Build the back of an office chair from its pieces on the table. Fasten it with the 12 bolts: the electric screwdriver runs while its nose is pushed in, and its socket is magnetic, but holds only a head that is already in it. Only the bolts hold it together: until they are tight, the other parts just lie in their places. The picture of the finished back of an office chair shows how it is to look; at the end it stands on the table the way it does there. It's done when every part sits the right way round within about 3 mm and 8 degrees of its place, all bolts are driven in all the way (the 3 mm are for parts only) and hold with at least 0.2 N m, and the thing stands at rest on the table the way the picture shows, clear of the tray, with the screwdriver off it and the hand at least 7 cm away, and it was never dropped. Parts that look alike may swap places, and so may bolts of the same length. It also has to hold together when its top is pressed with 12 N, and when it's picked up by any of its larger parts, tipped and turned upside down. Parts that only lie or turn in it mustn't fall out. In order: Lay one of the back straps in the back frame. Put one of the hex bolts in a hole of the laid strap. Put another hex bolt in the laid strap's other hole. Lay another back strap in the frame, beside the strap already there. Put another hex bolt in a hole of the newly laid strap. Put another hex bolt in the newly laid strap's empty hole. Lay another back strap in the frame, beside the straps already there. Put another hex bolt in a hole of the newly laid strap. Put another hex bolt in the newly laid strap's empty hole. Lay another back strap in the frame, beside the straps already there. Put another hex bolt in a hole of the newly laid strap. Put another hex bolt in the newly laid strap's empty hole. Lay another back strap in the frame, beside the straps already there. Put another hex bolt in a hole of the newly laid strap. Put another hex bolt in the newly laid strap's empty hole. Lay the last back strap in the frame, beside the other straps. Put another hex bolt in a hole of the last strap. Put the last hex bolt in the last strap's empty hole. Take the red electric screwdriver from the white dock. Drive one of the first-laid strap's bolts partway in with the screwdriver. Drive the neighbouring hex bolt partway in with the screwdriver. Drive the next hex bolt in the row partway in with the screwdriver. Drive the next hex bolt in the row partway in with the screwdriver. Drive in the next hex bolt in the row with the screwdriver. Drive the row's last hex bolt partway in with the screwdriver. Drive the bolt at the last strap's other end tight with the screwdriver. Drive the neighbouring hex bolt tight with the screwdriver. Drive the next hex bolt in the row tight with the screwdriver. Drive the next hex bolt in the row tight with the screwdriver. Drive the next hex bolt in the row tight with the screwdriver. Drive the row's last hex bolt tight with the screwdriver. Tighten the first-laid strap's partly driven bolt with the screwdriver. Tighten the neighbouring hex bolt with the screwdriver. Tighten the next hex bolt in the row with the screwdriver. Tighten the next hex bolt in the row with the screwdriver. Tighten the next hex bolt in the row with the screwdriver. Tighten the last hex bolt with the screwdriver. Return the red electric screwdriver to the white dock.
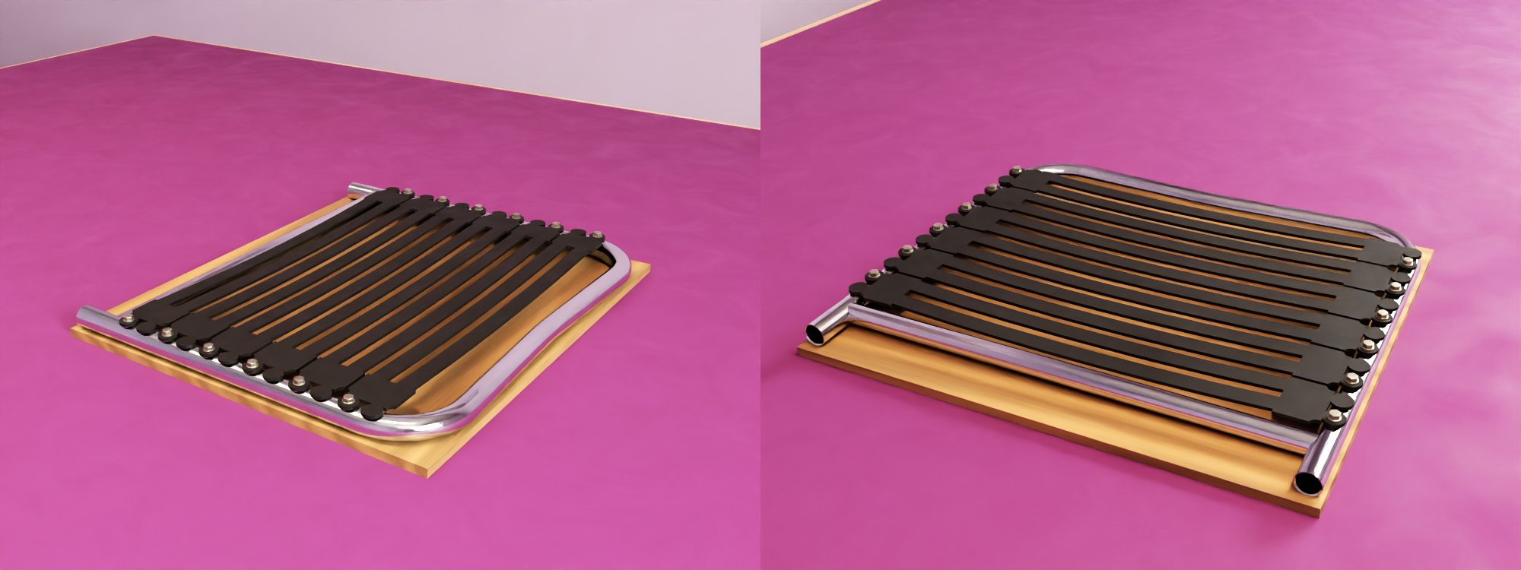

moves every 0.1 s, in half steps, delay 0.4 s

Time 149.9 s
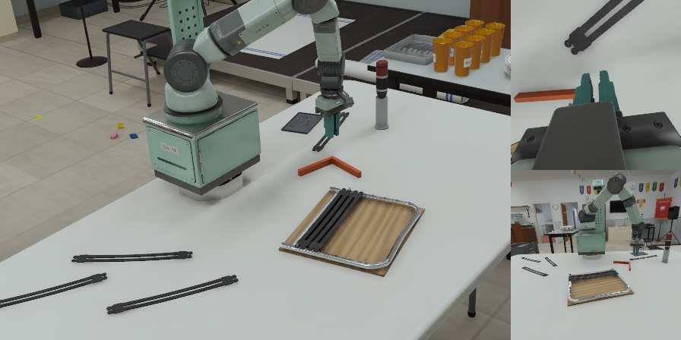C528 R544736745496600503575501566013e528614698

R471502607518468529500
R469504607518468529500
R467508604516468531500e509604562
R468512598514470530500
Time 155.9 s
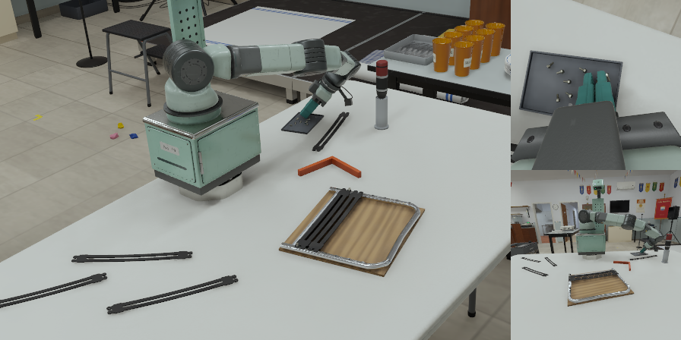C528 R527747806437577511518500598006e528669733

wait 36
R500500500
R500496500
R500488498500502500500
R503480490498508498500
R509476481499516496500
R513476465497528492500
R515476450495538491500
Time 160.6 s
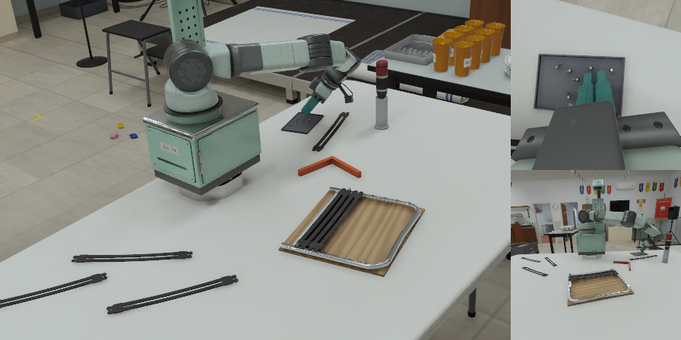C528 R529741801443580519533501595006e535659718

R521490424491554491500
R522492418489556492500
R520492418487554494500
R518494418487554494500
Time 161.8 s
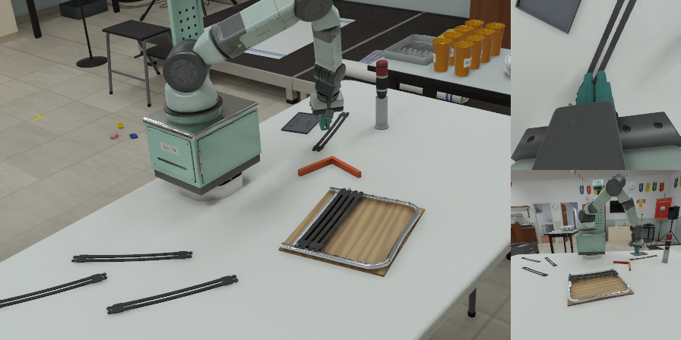C528 R541736751498594534600501505006e525609693

R500502413485554506500
R498502413487554508500
R497502411487556508500
R494500412488554510500
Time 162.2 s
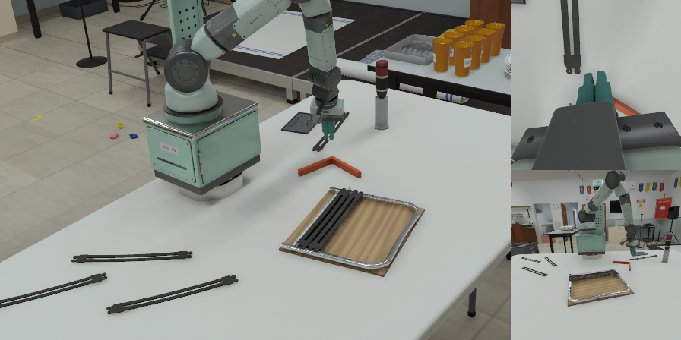C528 R542736732507597523594501465006e520601698

R492498412490554511500
R491498408490554513500
R486500413492554513500
R484500415494554513500
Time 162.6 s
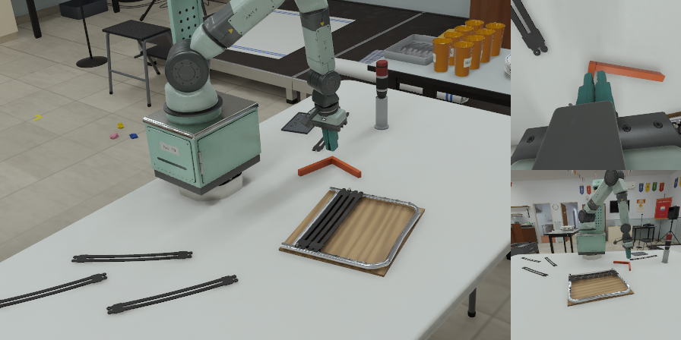C528 R542736716509599511576501435006e519599698

R484500417494554513500
R486500415496554514500
R486500417498554514500
R481500419500554516500
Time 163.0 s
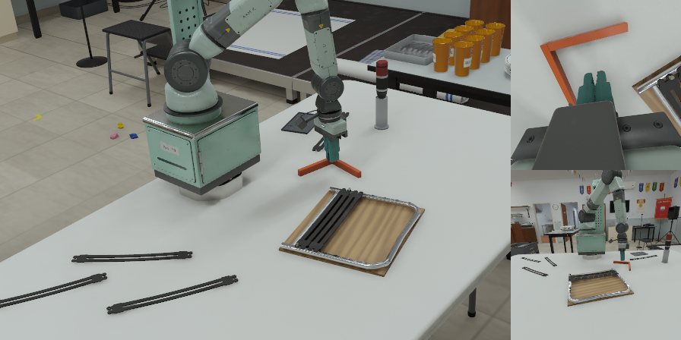C528 R540736698503600503544501410006e518598692

R481500421500554514500
R479500420502554514500
R479500420504554515500
R479500422504554513500
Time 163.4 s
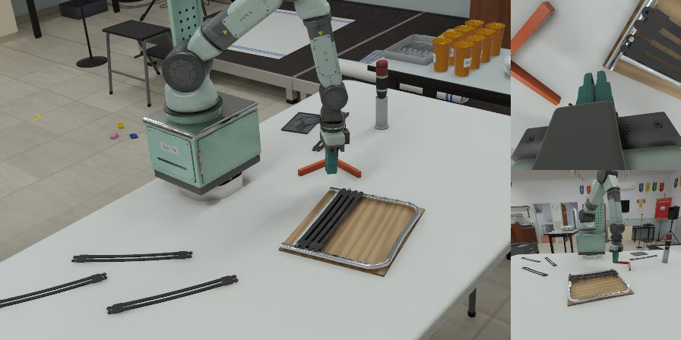C528 R536736677492600501500501400006e517599678

R478500426506554513500
R476500426508554511500
R478500426508554511500
R480500430509554509500
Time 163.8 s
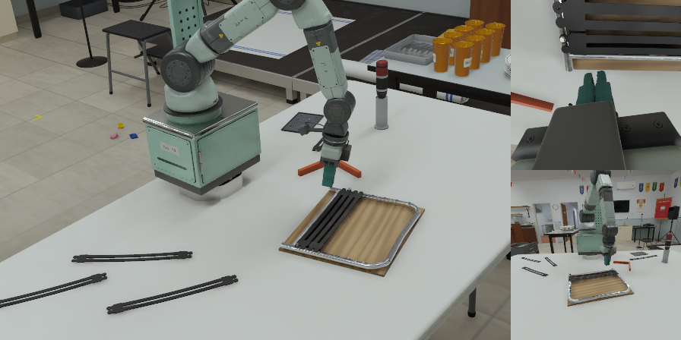C528 R532736663484598507466501406006e515601669

R478502430511554510500
R477504432513554508500
R477504432513554506500
R477504432513554506500
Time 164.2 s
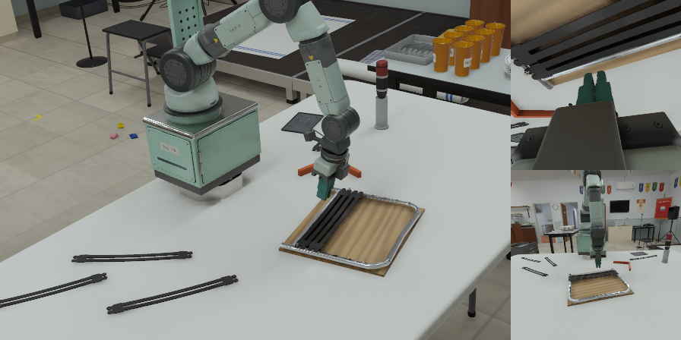C528 R528736647480596519432501427006e511605655

R477504432514554504500
R477504434514554502500
R477504432514554500500
R476508430514554500500
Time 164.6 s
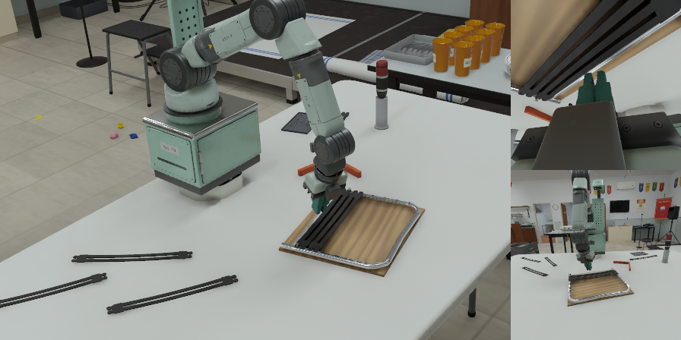C528 R523736632485593535408501460006e505611641

R478506430512554498500
R478506430512554498500
R478508438513548496500
R483510449511540495500
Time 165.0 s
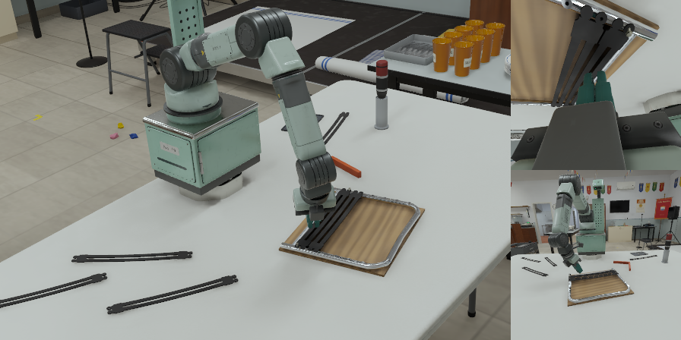C528 R518737618500588548400501499006e495617629

R489512464507528497500
R493514475504520499500
R495512489
R497508495
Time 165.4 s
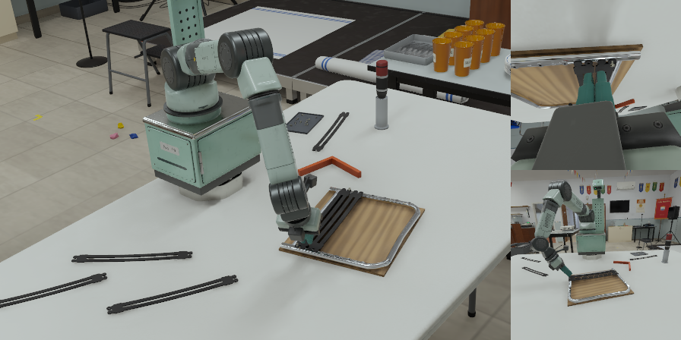C528 R513739603523582552408500540006e482626617

R500504500
hold
hold
hold
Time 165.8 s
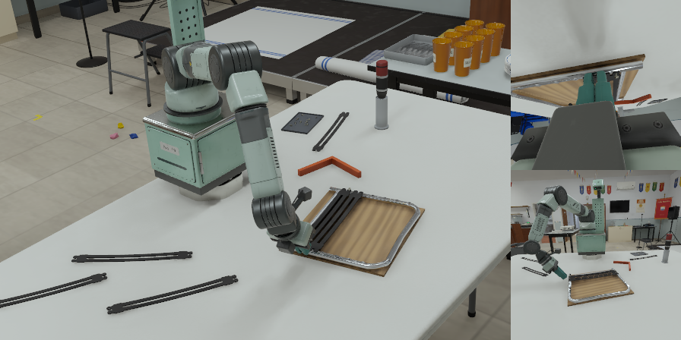C528 R511741598530581551414500550006e480629615

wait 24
R504502503
R511506510
R516510518
R514508516
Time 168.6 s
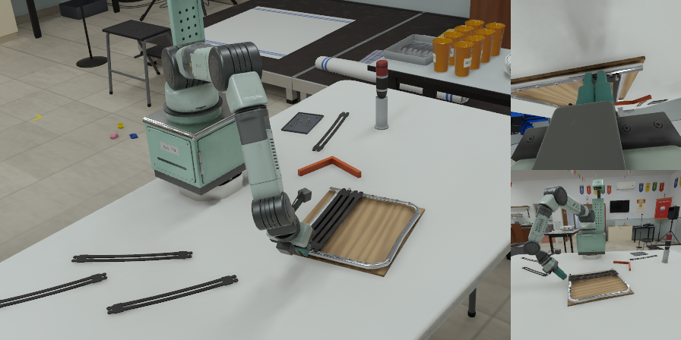C528 R511741598530581551413500550006e480629615

hold
hold
hold
hold
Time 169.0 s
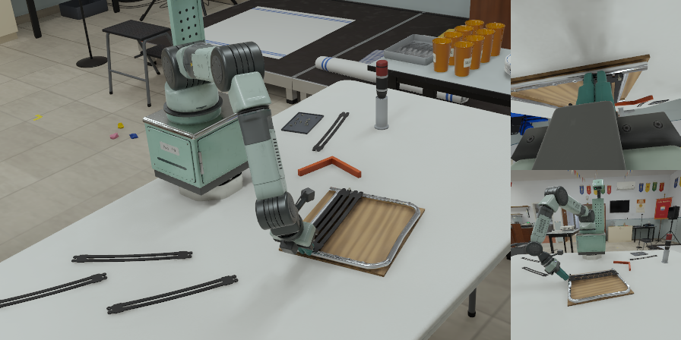C528 R514743601530581551413500550006e481629616

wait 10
R500504500
R500506500
hold
R500502500
hold
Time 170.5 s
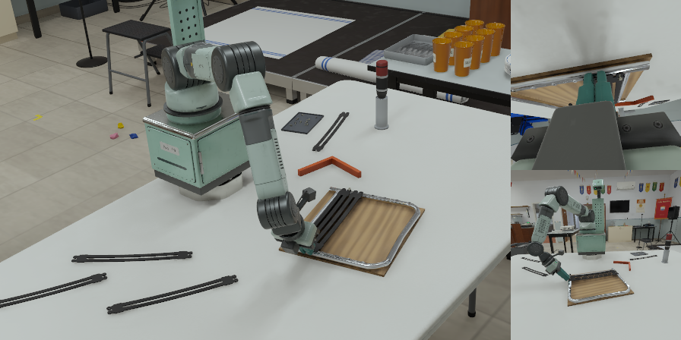C528 R514743601530581551413500550006e481629616

hold
hold
hold
hold
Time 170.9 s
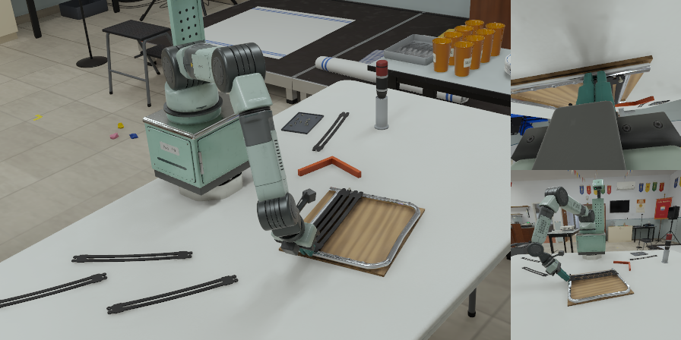C528 R514744601530581551413500550006e481630616

hold
hold
hold
hold
hold
hold
R500500500500500500505
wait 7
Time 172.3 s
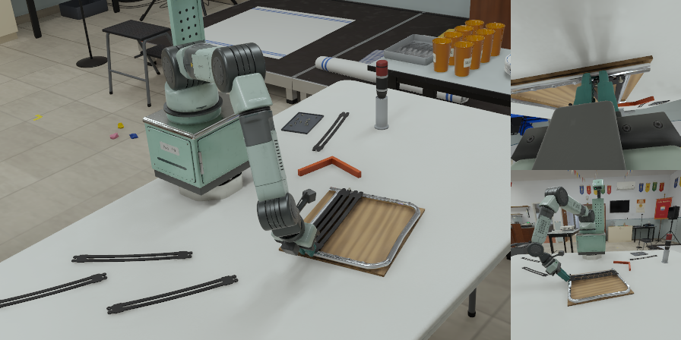C528 R514744601530581551413500550011e481630616

hold
hold
hold
hold
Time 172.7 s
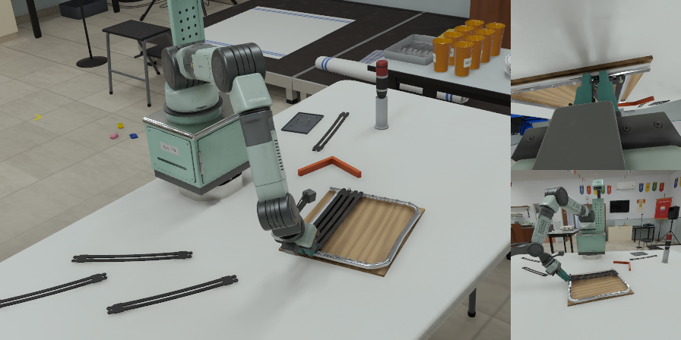C528 R514744601530581551413500550011e481630616

hold
hold
hold
hold
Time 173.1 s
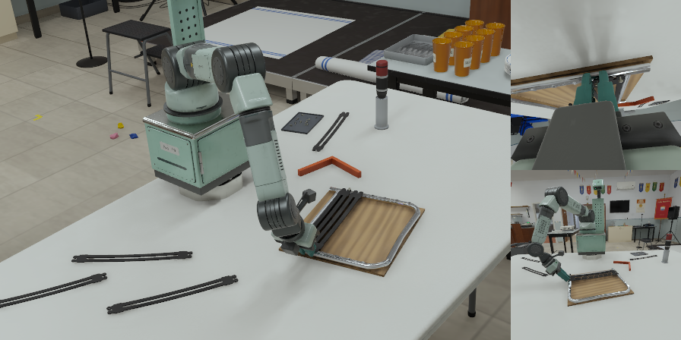C528 R514744601530581551413500550011e481630616

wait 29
R500494500
R501488504
R506482513496496499500
R512478526494492497500
R520476545491486495500
R525478564487482494504
